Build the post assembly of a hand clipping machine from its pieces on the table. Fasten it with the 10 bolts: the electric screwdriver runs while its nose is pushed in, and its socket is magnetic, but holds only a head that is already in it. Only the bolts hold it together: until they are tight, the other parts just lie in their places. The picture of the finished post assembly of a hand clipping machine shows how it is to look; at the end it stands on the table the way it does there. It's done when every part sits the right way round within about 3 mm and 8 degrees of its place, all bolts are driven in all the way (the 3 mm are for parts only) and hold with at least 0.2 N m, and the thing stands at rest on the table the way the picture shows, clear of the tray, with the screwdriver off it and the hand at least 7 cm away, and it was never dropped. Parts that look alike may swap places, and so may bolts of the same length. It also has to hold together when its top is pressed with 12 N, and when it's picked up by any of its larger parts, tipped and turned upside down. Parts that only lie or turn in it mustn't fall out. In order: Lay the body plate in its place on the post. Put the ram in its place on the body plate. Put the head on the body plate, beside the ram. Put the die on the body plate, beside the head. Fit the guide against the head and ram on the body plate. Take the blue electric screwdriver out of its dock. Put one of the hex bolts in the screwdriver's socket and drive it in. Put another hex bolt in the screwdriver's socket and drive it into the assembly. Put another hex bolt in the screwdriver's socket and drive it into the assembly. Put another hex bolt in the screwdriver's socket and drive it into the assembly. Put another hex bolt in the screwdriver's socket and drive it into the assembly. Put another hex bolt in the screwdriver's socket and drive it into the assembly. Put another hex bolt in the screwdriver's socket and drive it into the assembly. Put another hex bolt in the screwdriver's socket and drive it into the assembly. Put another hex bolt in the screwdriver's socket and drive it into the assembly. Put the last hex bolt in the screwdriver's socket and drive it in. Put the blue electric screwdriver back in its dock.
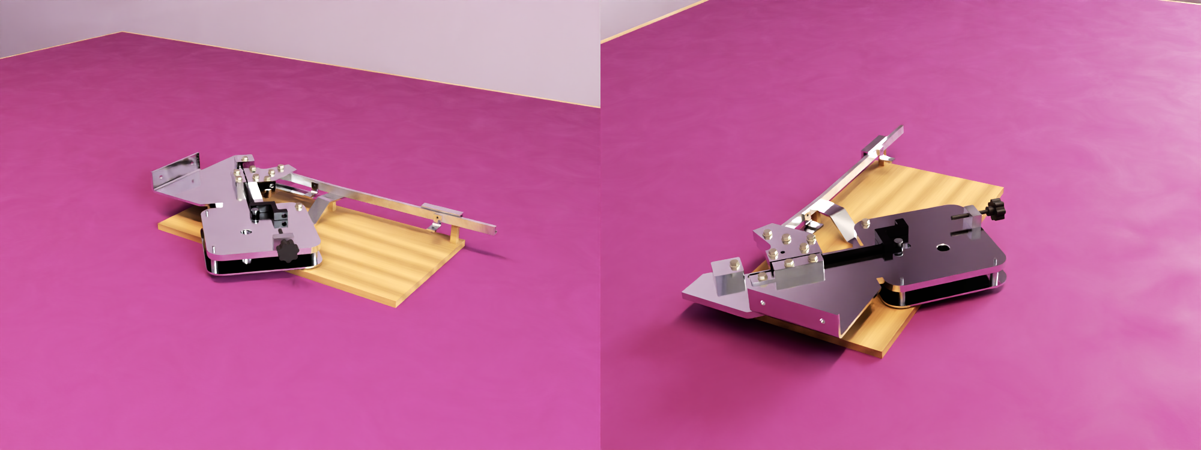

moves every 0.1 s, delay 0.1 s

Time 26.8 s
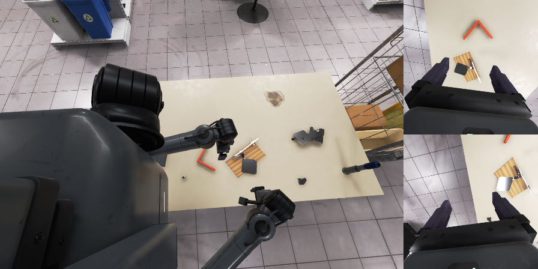C568 R553685245498600496491503600094e489647186 L517689308496600499493501600094e431643287 E586568

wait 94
E492500
E473500
E444500
E413501
E385501
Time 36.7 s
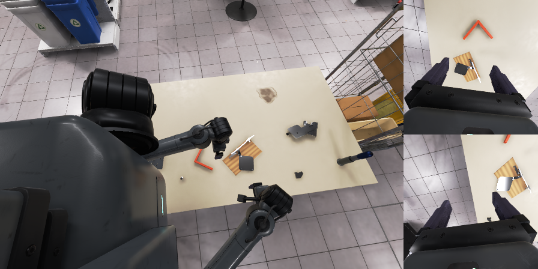C568 R551685250499600496482503598094e493647185 L510689310496600499483501599094e426643280 E580568

E363501
E348501
E342502
E346502
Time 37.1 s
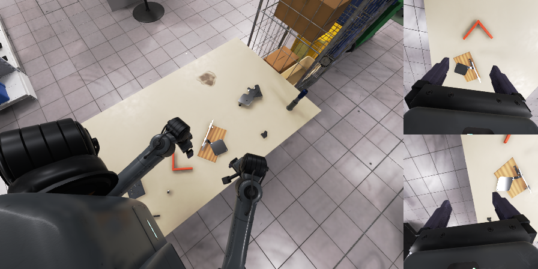C568 R535685276501600496433503574094e520647190 L468689305497600497434501575094e413643236 E549568

E359501
E379501
E407501
E440501
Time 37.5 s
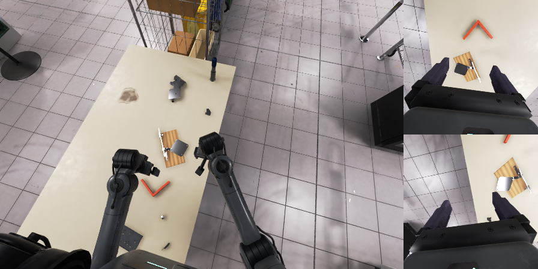C568 R502685290503600497402503519094e541647212 L432689274500600496402501521094e428643185 E512569

hold
hold
hold
hold
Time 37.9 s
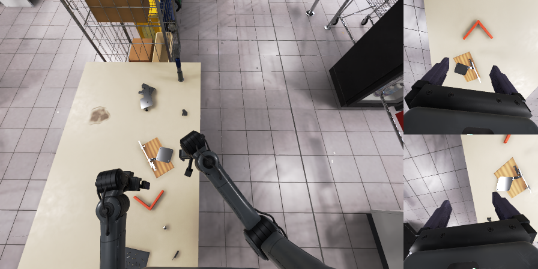C569 R491685290503600498400503499094e545647222 L425689259501600496400501500094e440643172 E500569

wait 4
L500500501
L502499505501501500500
L504498512503504501500
L507497520505507501500
